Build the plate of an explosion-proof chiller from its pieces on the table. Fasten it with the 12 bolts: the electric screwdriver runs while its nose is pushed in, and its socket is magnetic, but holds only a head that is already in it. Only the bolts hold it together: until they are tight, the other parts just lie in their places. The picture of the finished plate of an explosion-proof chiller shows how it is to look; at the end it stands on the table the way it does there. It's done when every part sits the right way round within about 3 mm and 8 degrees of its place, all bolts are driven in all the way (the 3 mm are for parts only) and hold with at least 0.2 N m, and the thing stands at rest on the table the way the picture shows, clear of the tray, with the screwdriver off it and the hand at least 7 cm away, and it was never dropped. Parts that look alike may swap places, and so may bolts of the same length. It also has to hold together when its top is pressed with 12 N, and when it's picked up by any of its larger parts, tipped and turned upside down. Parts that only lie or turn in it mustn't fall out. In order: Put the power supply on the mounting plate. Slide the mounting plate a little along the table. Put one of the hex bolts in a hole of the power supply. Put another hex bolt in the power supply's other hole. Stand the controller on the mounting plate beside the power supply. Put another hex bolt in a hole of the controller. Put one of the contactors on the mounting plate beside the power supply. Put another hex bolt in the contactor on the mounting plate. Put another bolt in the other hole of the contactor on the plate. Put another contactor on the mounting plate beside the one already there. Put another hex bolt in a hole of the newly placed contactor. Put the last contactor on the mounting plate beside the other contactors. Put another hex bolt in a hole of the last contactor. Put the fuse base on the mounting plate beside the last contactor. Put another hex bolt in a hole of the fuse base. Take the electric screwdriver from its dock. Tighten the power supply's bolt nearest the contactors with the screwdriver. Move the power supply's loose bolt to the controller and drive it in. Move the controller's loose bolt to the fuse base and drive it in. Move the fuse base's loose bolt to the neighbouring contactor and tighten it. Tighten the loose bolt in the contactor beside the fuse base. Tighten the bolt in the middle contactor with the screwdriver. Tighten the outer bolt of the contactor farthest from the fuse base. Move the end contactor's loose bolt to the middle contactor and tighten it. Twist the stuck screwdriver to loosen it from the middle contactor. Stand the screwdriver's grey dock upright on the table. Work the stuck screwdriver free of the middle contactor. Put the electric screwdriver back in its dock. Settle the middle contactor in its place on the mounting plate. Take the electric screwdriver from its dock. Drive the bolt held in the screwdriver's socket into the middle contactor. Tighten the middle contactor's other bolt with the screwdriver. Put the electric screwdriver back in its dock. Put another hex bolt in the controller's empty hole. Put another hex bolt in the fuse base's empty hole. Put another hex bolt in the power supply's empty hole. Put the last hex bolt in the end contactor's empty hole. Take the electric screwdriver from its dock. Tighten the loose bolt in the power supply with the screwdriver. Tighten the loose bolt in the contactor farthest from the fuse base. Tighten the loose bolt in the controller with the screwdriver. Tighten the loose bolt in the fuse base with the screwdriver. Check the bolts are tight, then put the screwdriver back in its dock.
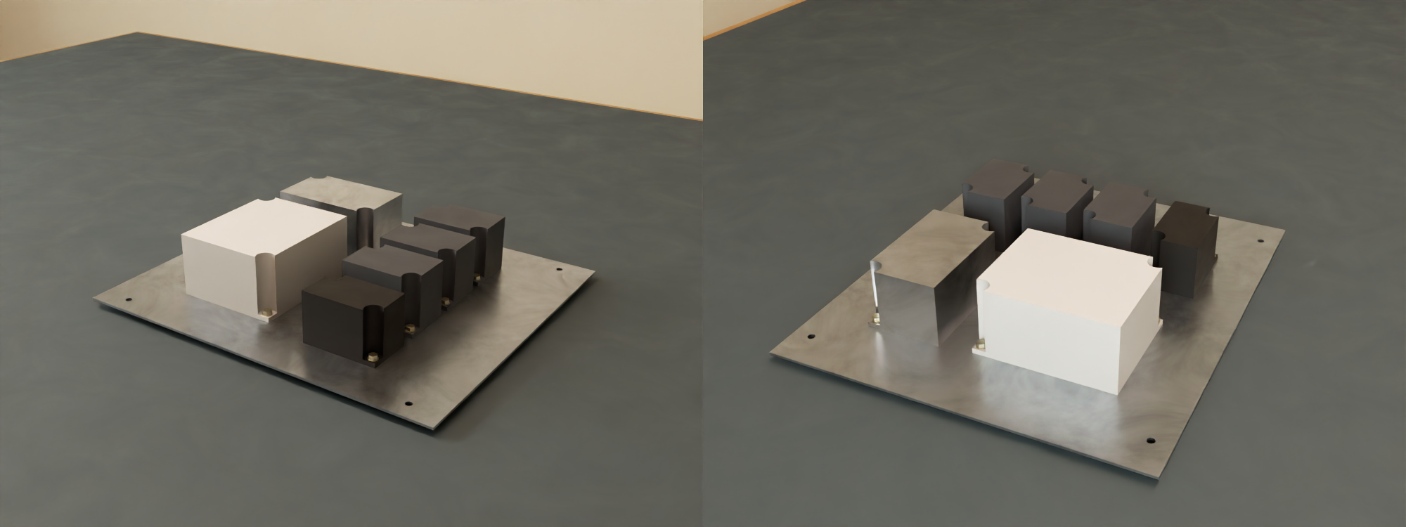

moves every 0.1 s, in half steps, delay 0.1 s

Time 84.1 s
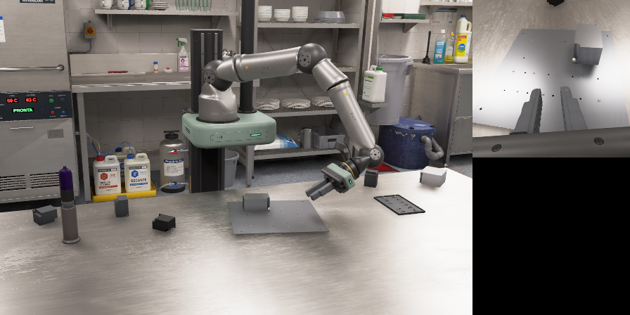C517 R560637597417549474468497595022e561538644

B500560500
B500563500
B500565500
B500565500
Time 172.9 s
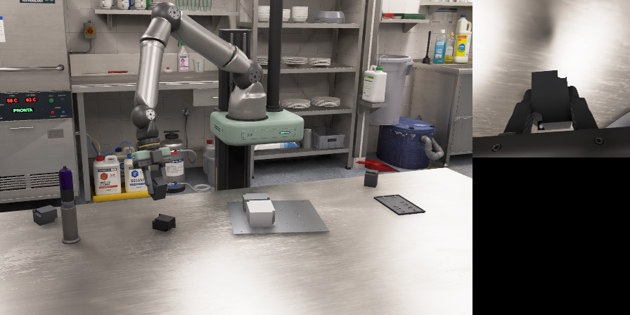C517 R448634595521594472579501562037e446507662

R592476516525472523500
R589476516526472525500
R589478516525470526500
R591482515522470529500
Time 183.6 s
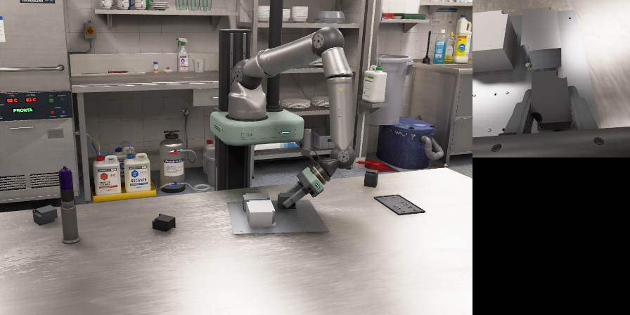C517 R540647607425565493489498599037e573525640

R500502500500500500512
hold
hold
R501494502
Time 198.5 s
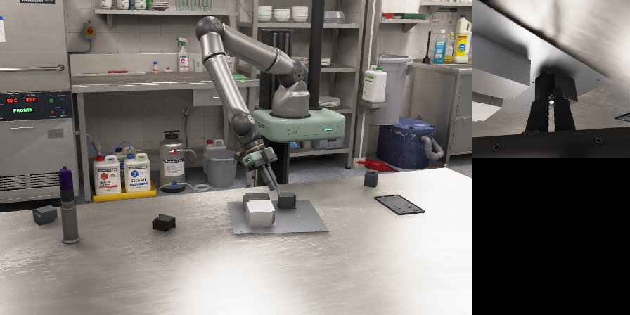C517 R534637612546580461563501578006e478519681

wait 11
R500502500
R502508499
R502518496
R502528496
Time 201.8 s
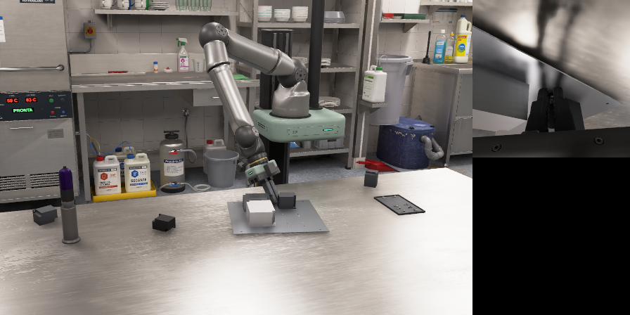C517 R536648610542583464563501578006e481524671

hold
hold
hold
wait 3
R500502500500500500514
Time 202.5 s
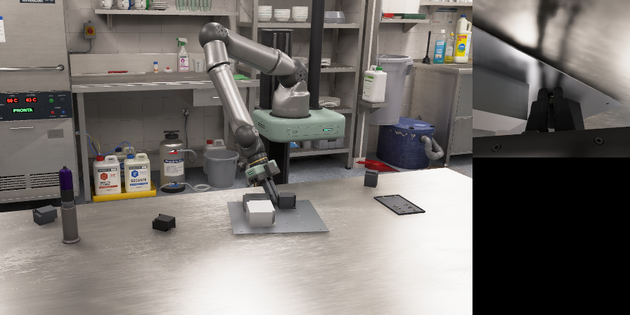C517 R536648610542583464563501578006e481524671

R500502500500500500503
hold
hold
hold
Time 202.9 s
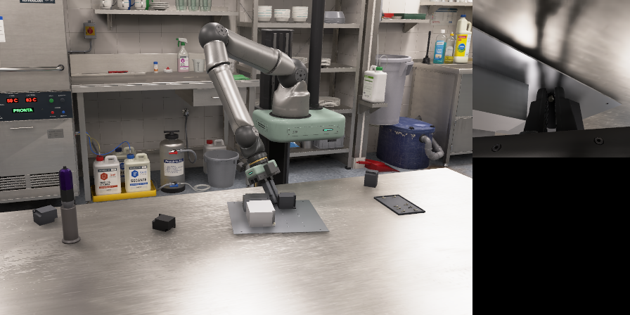C517 R536648611543583465563501578008e481524671

R498500501
R497496503
R494490505
R491482508
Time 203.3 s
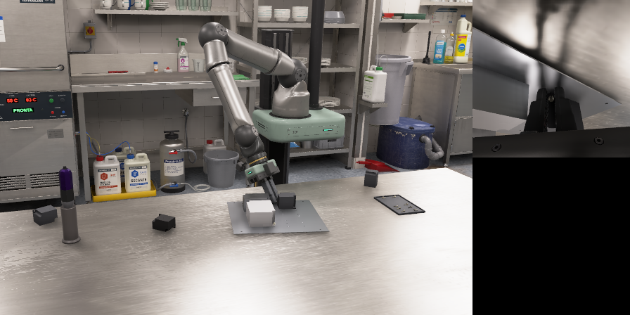C517 R535647611542583465563501578008e481523672

R488468510
R488452510
R498442510503498503500
R511438507506494508500
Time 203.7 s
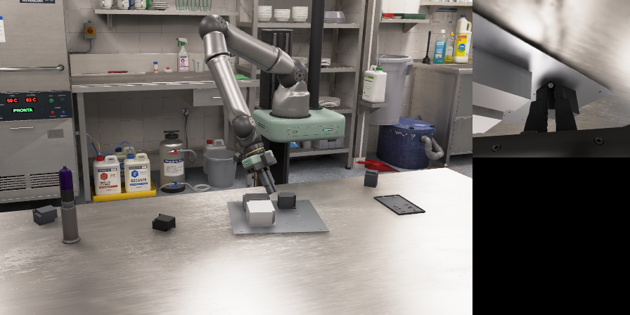C517 R533639614542584465563501578008e481518677

R535442504512488514500
R560452507517482520514e624408445
R582462507520478527500
R593468508521474532500e667428440
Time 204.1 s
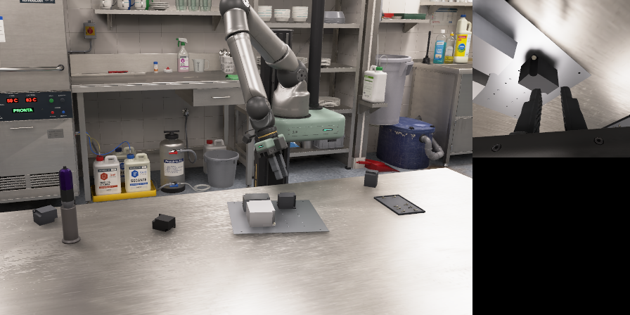C517 R543627615534591478554500584022e499499672

R595470504518474534500e655450458
R591470496517474535500
R593470495517474538500e645476477
R594470499514474538500
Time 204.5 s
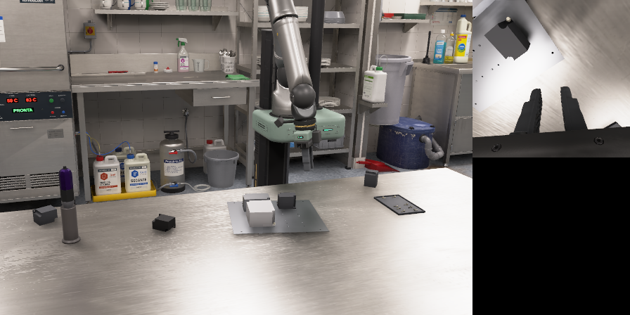C517 R564620615511599496536500593022e534487662

R589472500511474538500
R588476499511474538500
R587492497509474539500
R587508497507474539500
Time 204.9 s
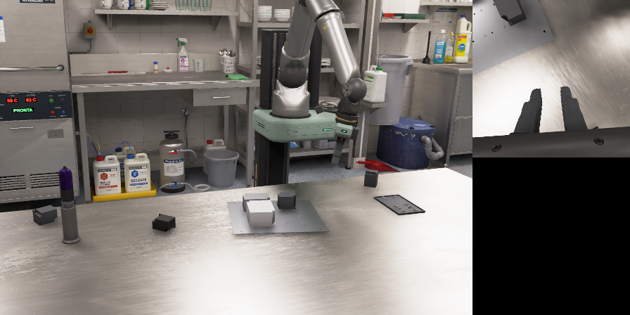C517 R583615615482598504517499598022e560486659

R587526497505474537500
R586540496503476537500
R584548494500476537500
R586550496498476535500
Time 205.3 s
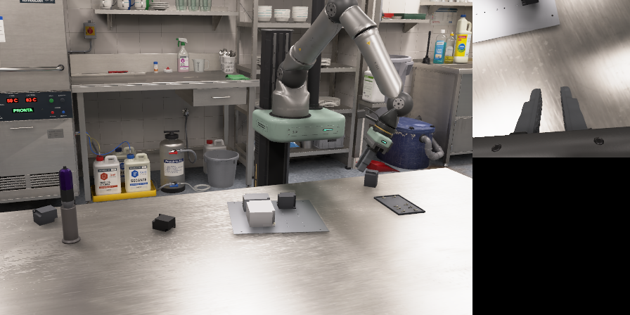C517 R602622615453589501499498600022e584498652

R581550494496476535500
R582548491496476535500
R583546490493474535500
R583546490492474533500
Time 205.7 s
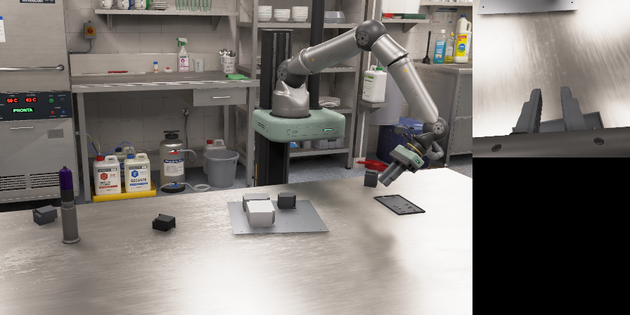C517 R621633613432572489481497598022e609520651

R580544490492476533500
R576540491490480529500
R559532492492484522500
R537522495494488515500
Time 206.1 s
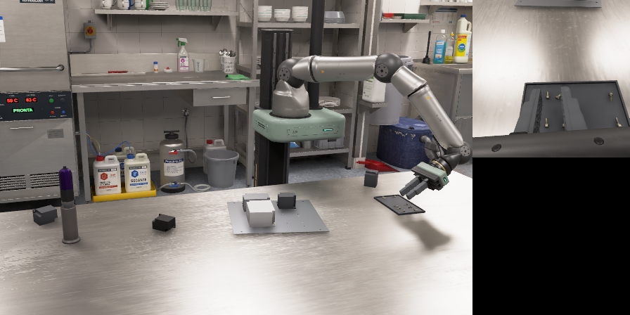C517 R638643611420553472466497594022e628546659

R519514495
R506506498498498501500
hold
hold
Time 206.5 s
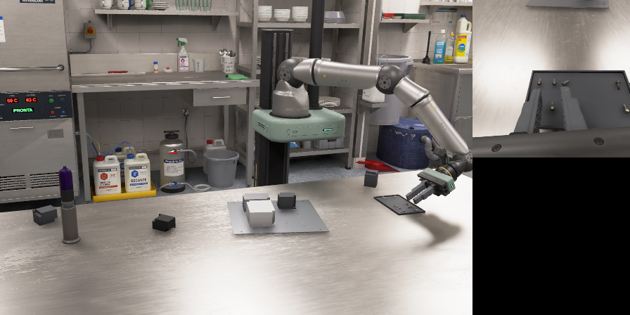C517 R641645610419548468462498593022e632556662

hold
R500500500
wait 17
R500500500500500500488
R500502500
R502506499
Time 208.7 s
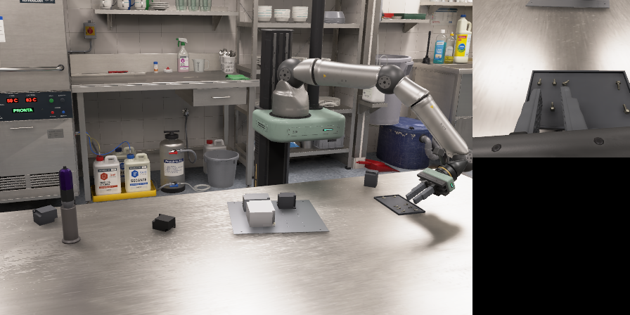C517 R641645610419549468462498593010e632556662

R502510499
R500514500
R500516500
R500516500
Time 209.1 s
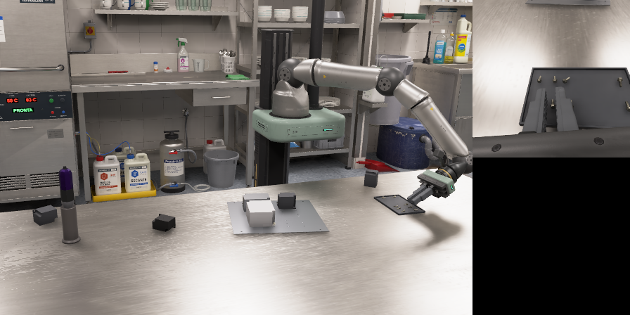C517 R641647610419549468462498593010e632558663

R498512501
R498508501
R500506500
hold
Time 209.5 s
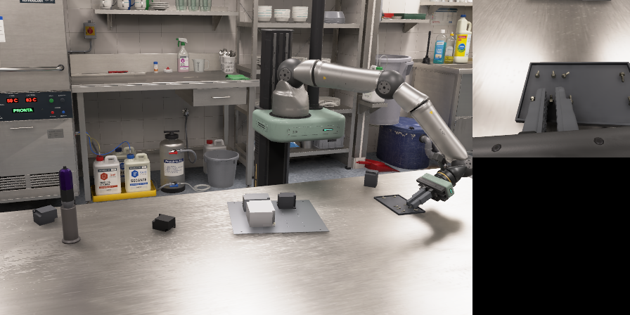C517 R641650611419548468462498593010e632561663

R500504500
R498504501500500500490
hold
hold
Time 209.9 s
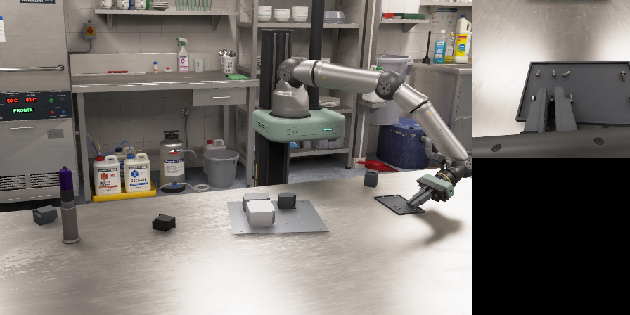C517 R641650610419548468462498593006e632561663

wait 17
R498500501
R498494501
R496482501502506496500
R487472500502518493500
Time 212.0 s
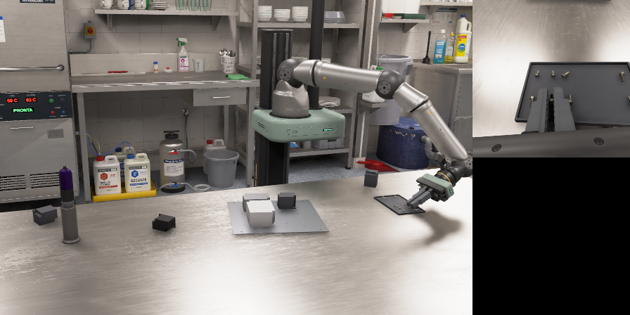C517 R641649611419549468463498593006e631559662

R479470502504530489500
R470474505504544483500
R463478505503554479500
R460482502502558477500
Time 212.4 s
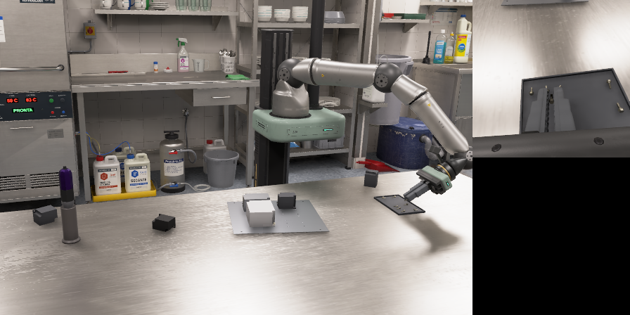C517 R637643611418556487483498599006e627553657

R460484502499560477500
R460484499495562475500
R460482499492562475500
R462482498491562477500
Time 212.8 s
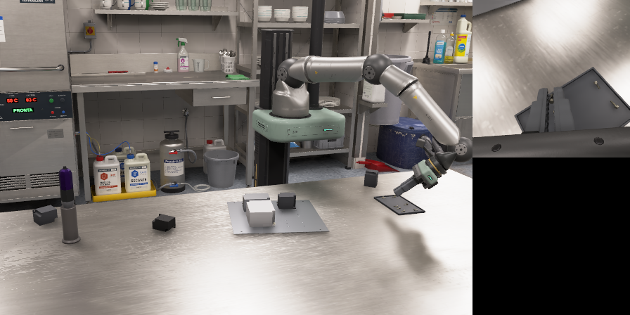C517 R629639611432570521528499596006e614544646

R463482497489562478500
R464482494486562480500
R465482496483562483500
R465482496480562486500
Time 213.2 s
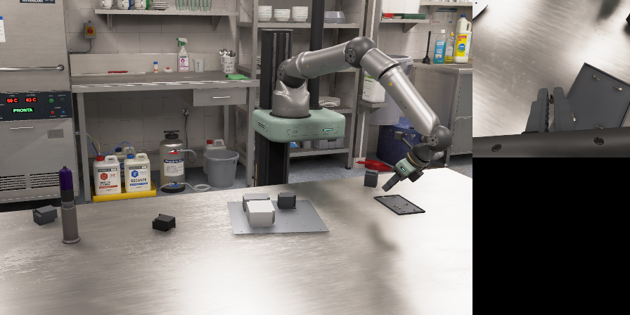C517 R621635609461583540569498572006e597530639

R465482493478562487500
R464482488477560488500
R463482487475560492500
R460482487476562497500
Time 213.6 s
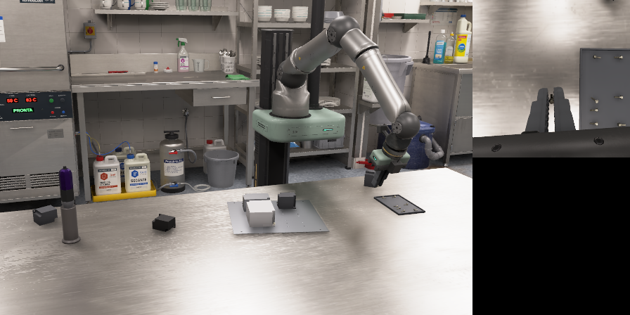C517 R613631607489592537595499533006e583515640

R457486486476560499500e457446523
R456492485476560502500
R456496485475560505500
R456502485477560507500
